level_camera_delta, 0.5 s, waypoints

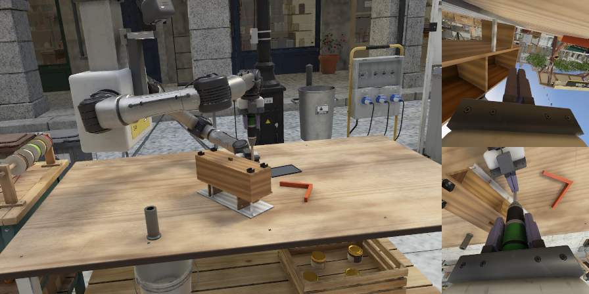R 94 355 1368, 0 100 0, 100 0 9, 33. L 92 544 1380, 19 18 -97, 98 0 19, 2. Base. Camera 629, -2 30 95, 100 6 0

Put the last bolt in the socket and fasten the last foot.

R501500501500480500467 L500500500500500500499 B500500500
